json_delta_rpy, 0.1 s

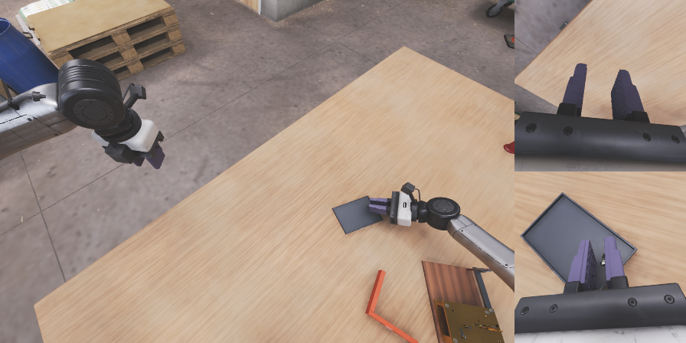R 461 -393 35, 30 79 -53, 94 -35 0, 14. L 451 250 323, 0 1 -100, -12 -99 -1, 32. Base. Head 2 62. Camera 224 2 703, 47 2 -88, 3 -100 0

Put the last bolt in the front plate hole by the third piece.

{}
